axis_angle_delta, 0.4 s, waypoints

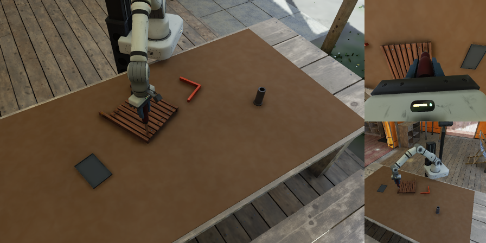R 218 -615 947, 0 0 -100, -30 -95 0, 34. Base. Camera 571 -1311 1849, -16 60 -78, 96 27 1

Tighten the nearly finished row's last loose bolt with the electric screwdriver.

position: 0.0 0.1 -0.7; rotation: -0.98 -0.21 0.03 0.1; gripper: 0.0
base: 0.0 0.0 0.0
